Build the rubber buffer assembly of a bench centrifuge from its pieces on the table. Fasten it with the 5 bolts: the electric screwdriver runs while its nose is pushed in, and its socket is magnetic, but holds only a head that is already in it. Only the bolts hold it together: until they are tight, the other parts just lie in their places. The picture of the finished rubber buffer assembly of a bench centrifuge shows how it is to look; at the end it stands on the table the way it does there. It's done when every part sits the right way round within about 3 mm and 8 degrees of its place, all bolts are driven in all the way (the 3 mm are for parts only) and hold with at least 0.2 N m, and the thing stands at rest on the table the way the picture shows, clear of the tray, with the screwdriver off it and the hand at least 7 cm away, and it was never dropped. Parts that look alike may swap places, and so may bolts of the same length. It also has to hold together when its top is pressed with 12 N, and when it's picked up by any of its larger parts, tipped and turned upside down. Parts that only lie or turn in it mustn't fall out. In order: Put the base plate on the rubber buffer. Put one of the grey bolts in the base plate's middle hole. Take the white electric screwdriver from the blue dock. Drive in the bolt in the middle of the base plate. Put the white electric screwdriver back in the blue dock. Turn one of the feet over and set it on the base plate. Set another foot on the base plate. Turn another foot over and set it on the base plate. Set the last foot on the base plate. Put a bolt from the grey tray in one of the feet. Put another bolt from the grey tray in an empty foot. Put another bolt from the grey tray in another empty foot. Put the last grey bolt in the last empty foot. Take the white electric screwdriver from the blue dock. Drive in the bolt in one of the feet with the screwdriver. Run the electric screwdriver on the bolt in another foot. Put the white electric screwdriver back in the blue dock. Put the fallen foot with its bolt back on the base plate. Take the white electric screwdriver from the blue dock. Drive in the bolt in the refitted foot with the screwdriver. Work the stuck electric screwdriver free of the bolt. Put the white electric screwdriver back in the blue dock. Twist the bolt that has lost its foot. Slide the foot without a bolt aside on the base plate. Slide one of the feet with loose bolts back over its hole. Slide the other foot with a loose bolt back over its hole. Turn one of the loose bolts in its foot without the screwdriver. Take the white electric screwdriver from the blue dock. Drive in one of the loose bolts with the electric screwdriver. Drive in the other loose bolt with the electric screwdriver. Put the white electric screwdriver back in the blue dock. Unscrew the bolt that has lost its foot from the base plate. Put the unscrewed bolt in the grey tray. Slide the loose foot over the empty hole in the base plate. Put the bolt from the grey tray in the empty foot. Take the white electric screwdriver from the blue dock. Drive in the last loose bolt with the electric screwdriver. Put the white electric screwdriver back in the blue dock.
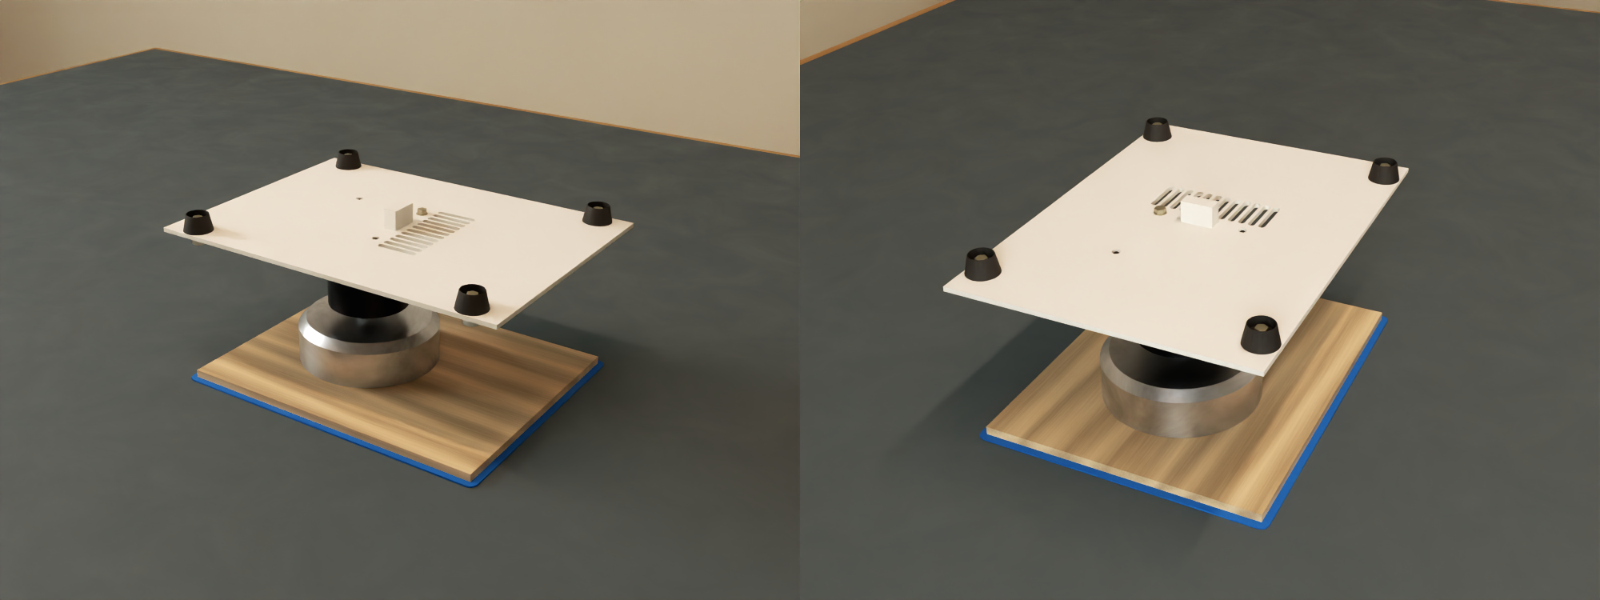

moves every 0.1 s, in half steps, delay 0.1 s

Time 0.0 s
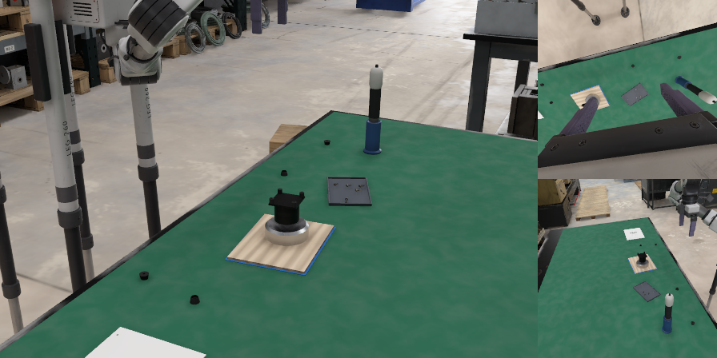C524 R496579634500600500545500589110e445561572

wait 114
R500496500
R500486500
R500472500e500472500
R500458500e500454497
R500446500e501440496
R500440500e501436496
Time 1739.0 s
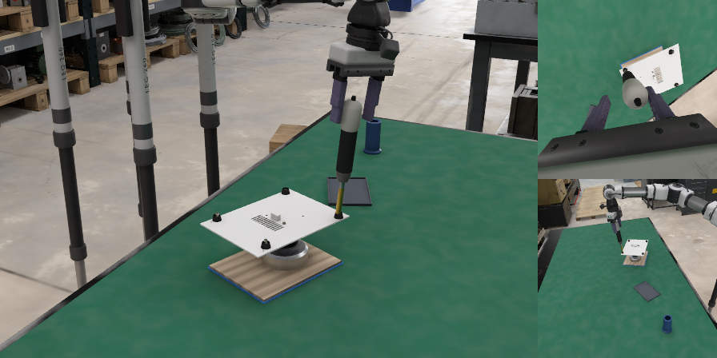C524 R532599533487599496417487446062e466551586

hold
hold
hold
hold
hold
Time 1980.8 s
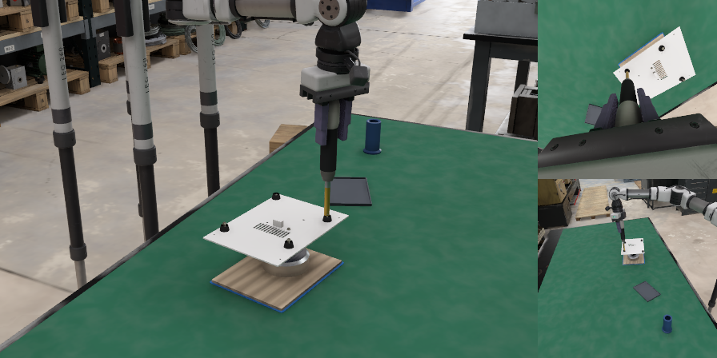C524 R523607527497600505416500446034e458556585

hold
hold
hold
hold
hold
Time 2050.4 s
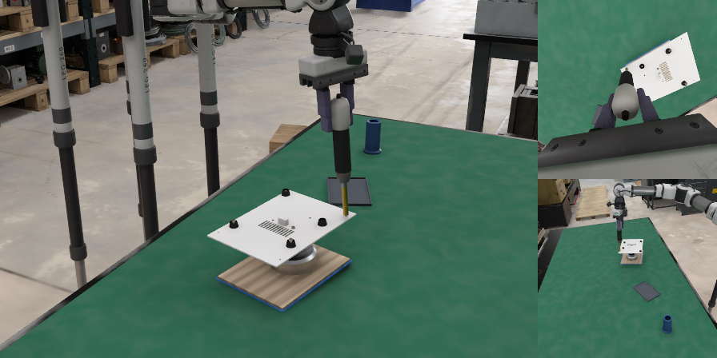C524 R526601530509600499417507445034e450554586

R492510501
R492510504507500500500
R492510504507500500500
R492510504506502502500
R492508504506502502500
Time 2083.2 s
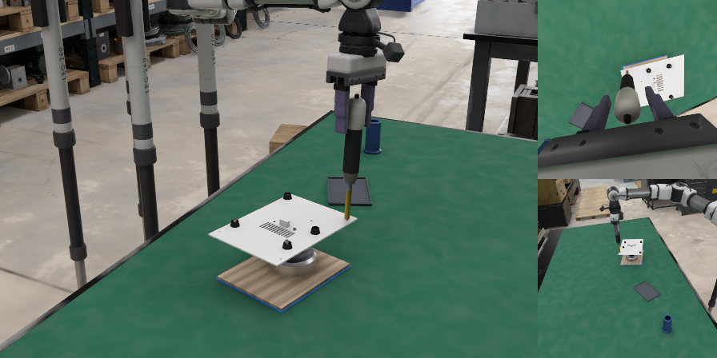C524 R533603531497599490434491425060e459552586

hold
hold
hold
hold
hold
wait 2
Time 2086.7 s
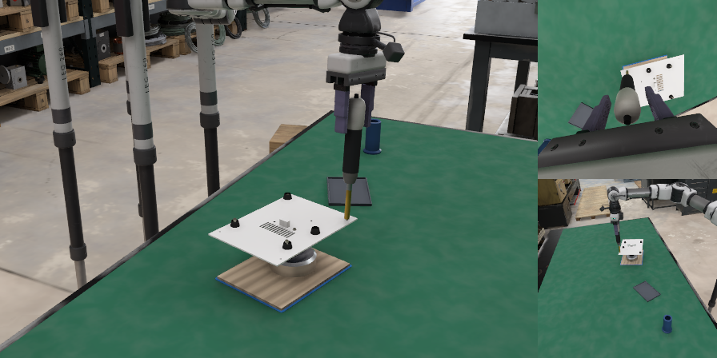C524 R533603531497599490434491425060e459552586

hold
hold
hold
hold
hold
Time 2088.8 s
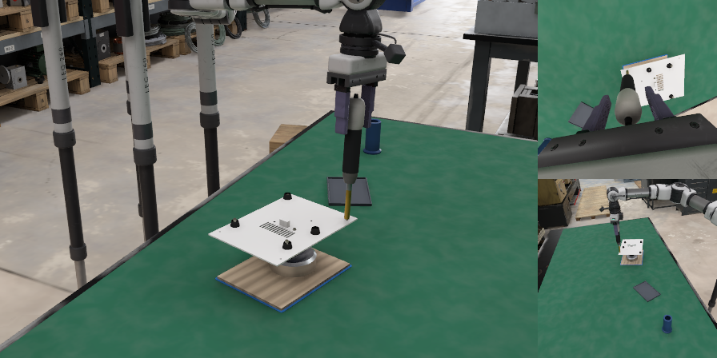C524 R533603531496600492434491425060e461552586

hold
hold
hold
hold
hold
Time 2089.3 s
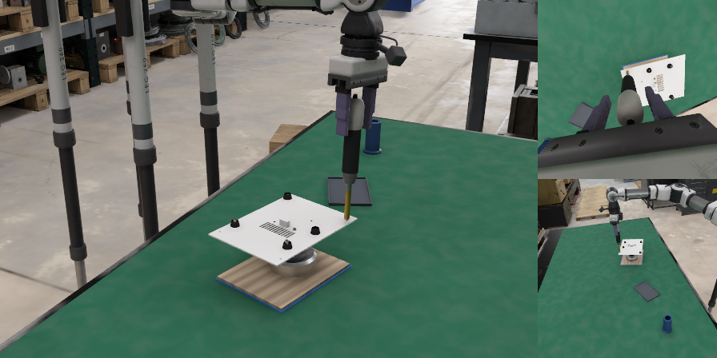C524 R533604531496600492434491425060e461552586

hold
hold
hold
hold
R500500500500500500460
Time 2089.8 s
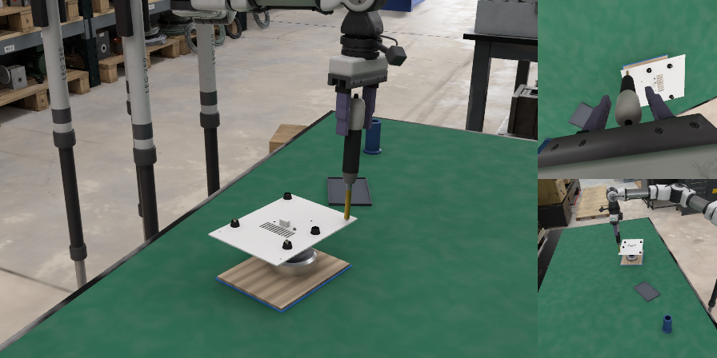C524 R533604531496600492434491425060e461552586

R500500500500500500460
R500500500500500500460
hold
R500500500500500500460
R500500500500500500490
R500500500500500500490
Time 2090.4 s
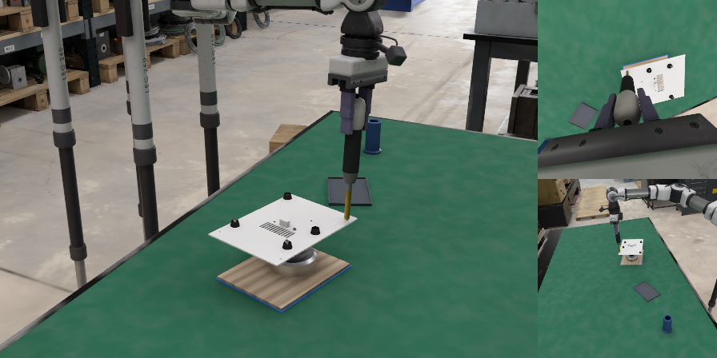C524 R533604531496600492434491425034e461552586

R500500500500500500490
R500500500500500500490
R500500500500500500490
R500500500500500500490
hold
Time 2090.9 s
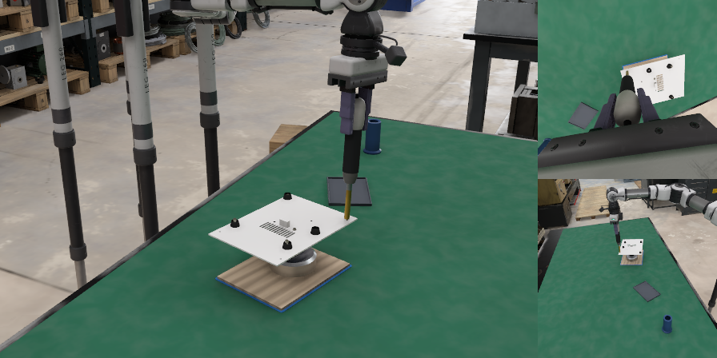C524 R533604531495600492434491425034e461552586

hold
hold
hold
hold
hold
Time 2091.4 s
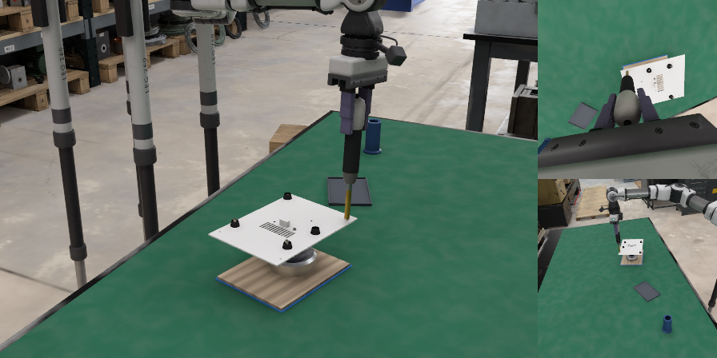C524 R533604531496600492434491425034e461552586

hold
hold
hold
hold
hold
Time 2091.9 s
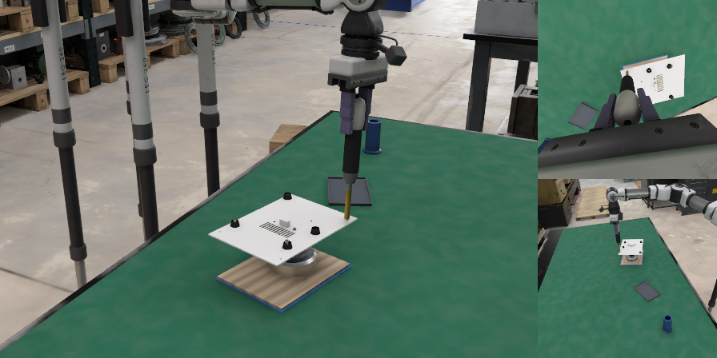C524 R533604531495600492434491425034e461552586

hold
hold
hold
hold
R498502499503500500500
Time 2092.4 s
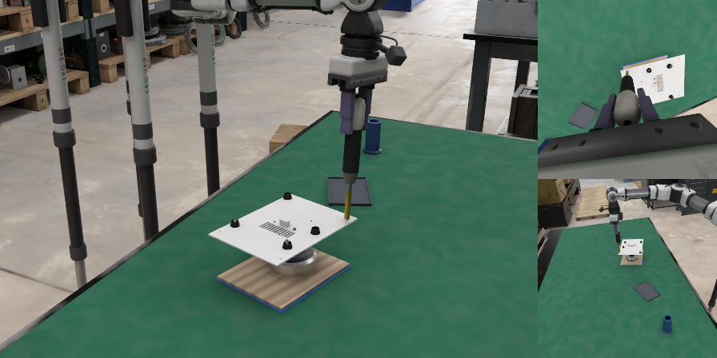C524 R533604531495600492434491425034e461552586

R497502498504500498500
R497504498
R495506496504500498500
R495508494504500498500
R495510494505500496500
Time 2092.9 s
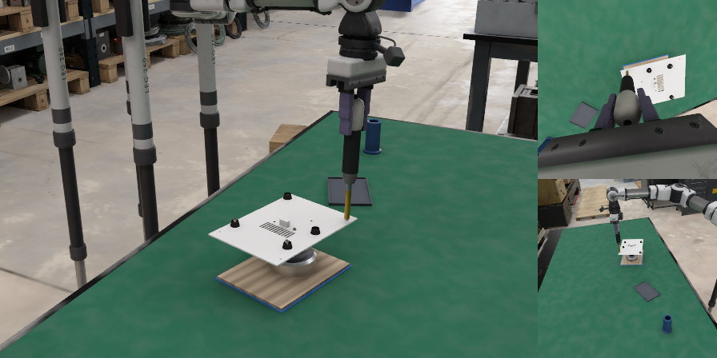C524 R533604530497600494434493425034e460553585

R494514495505500496500
R495516494
R493518492504502495500
R492520491503504492500
R492524491
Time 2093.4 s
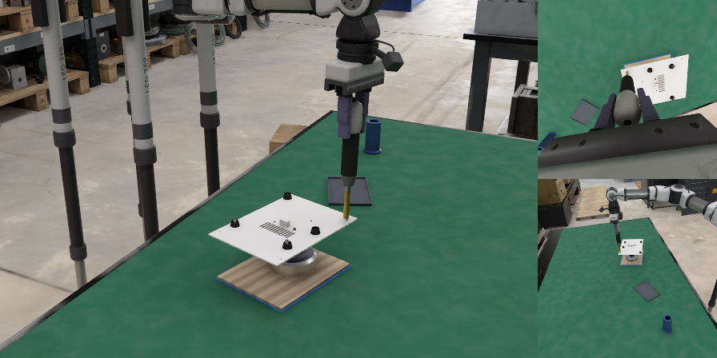C524 R532604529499600499435499424034e461555585

R495524494497502498500
hold
hold
hold
hold
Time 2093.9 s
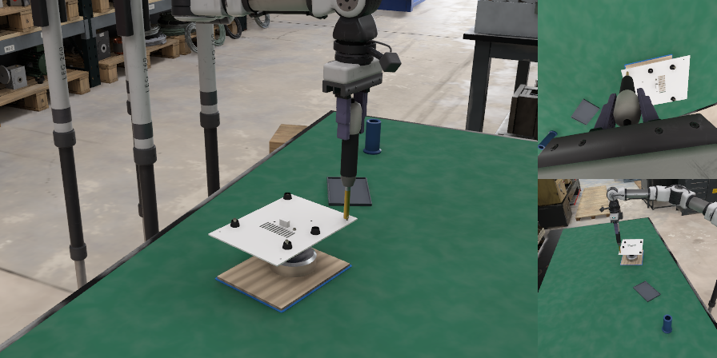C524 R532605528502600500435501424034e460555585

hold
hold
hold
R492522497498504499500
hold
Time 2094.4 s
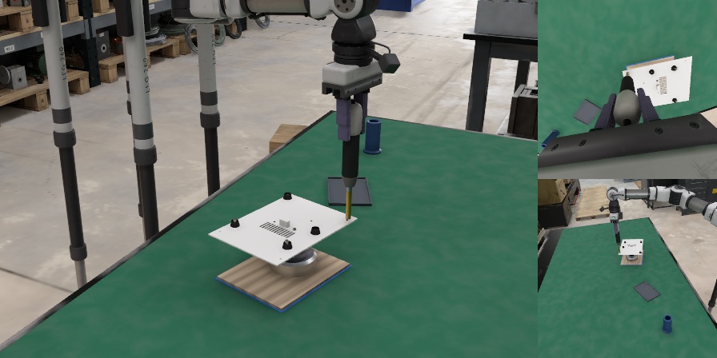C524 R531605528504600498434501425034e458555585

hold
hold
hold
hold
hold
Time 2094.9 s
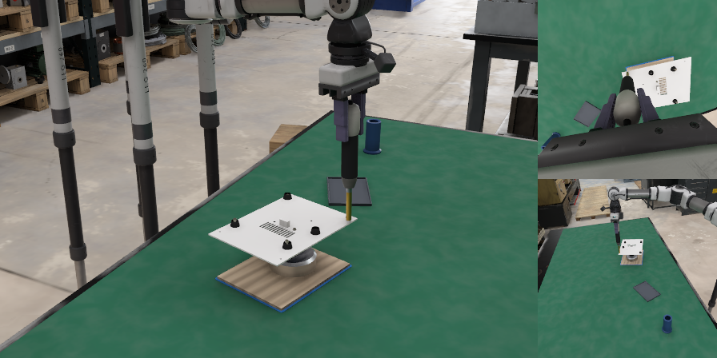C524 R531605528503600497434500425034e459555585

R499520494
hold
hold
hold
hold
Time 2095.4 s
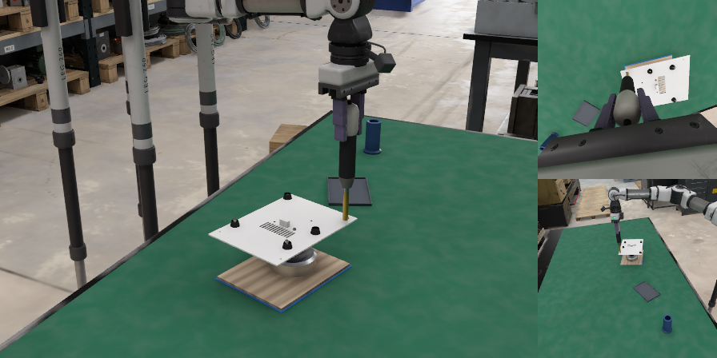C524 R532605529502600499435501424034e460556585

hold
hold
hold
hold
hold
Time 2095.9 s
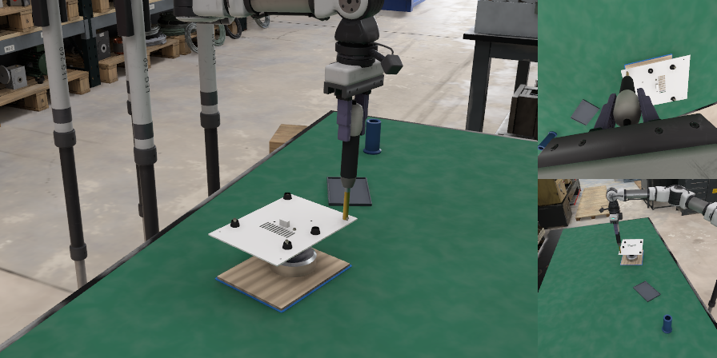C524 R532605528501600501435501424034e461556585

hold
hold
hold
hold
hold
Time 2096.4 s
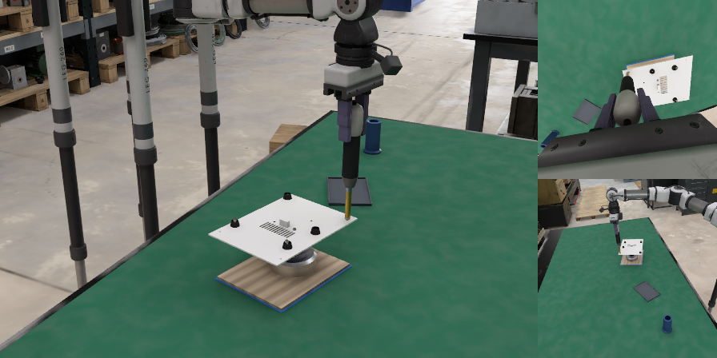C524 R532605528504600500435502424034e459556585

hold
hold
hold
hold
hold
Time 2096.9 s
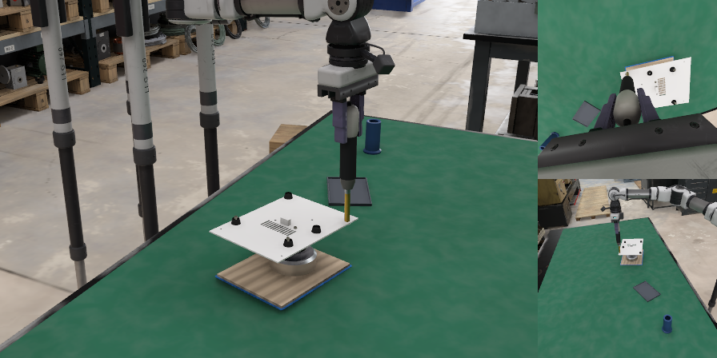C524 R531605528504600498434501425034e459556585

hold
hold
hold
hold
hold
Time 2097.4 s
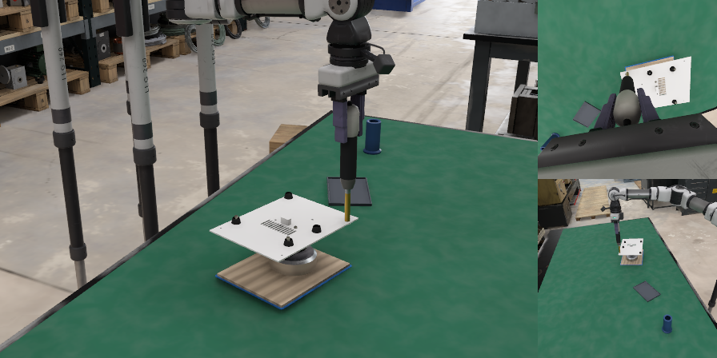C524 R531605528504600498434501425034e459556585

hold
hold
hold
hold
hold
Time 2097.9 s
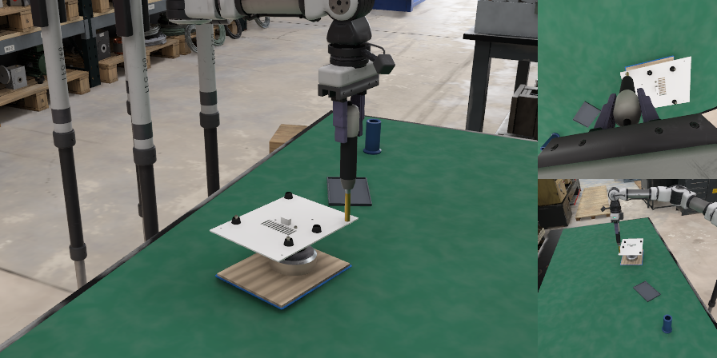C524 R531605528503600498434501425034e459556585

hold
hold
hold
hold
hold
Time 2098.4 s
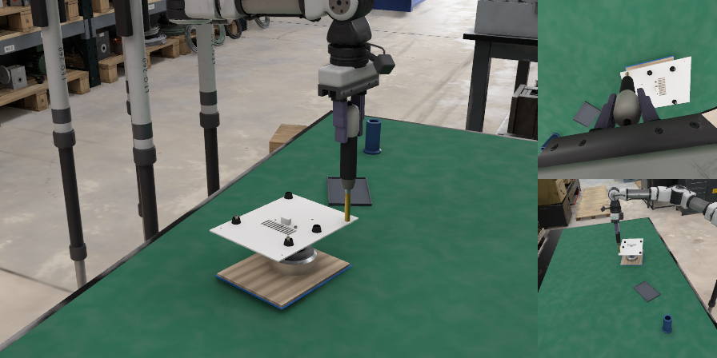C524 R531605528503600498434501425034e459556585

hold
R497516500502500504500
R496518499503500502500
R495520496507500500500
R495522496507500500500
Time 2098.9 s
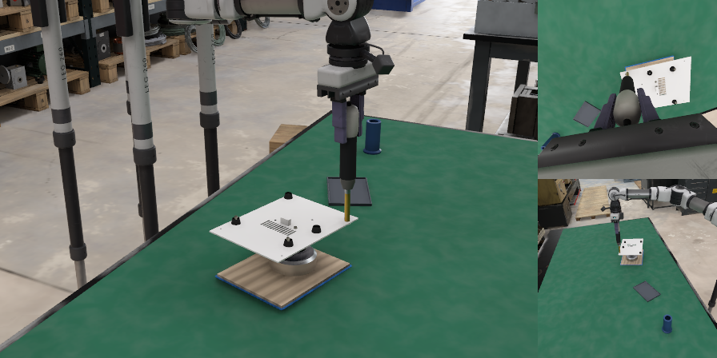C524 R530606527505600499434502425034e459556585

R496522499507498500500
R497524500507498500500
hold
hold
hold
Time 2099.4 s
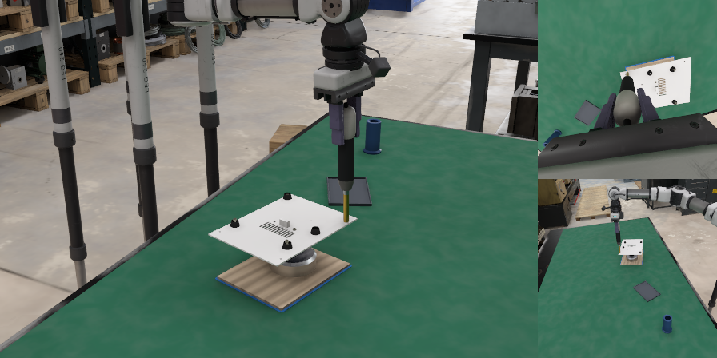C524 R530606526506600501434505425034e459557585

hold
hold
hold
hold
hold
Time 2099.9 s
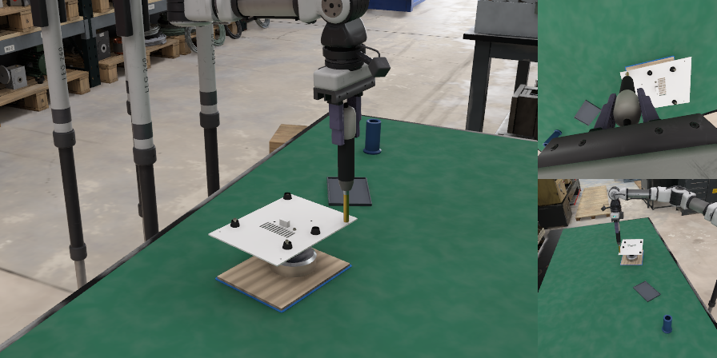C524 R530606526506600501434505425034e459557585

hold
hold
hold
hold
R498524503506500499500
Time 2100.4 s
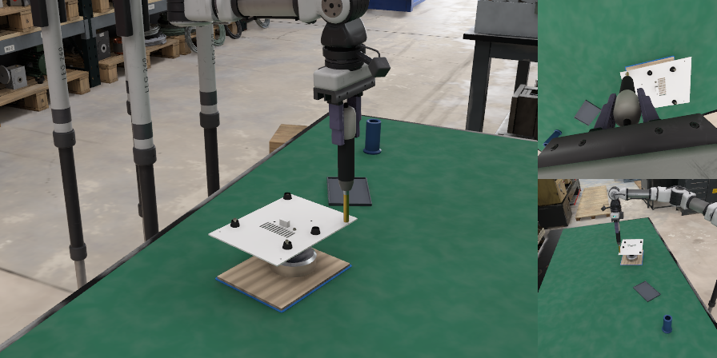C524 R530606526506600501434505425034e459557585

R494524501508500499500
R493526500511500496500
R491528498512500494500
R491528496513500492500
R489530494515500494500
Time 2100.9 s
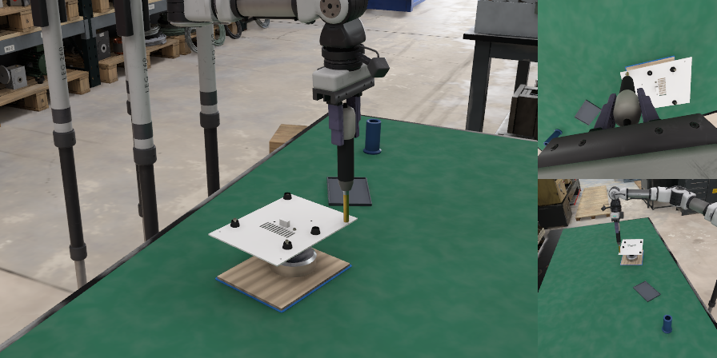C524 R529606526507600502434506425034e459557585

R489532494516500492500
hold
R491532496513502492500
hold
hold
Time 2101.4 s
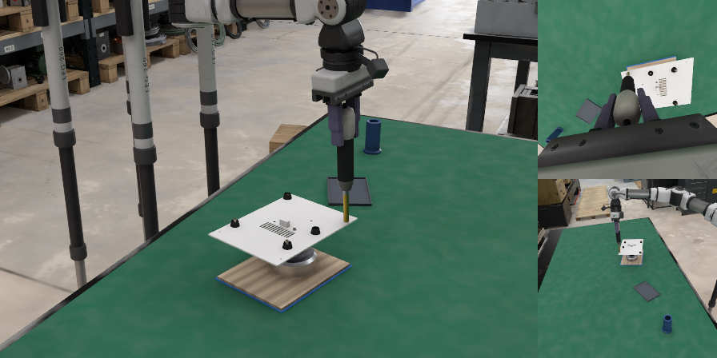C524 R529606525508600504435508425034e460558585

hold
hold
hold
hold
hold
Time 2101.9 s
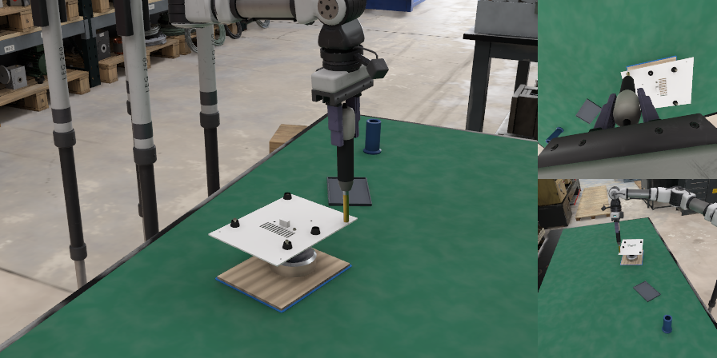C524 R529606525508600504435508425034e460558585

hold
hold
hold
hold
hold
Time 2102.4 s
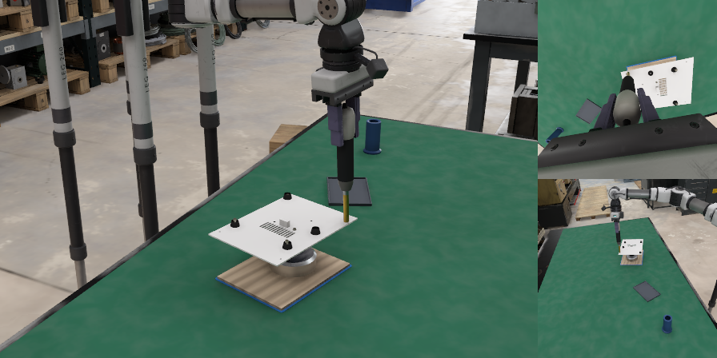C524 R529606525508600504435508425034e460558585

hold
hold
hold
hold
hold
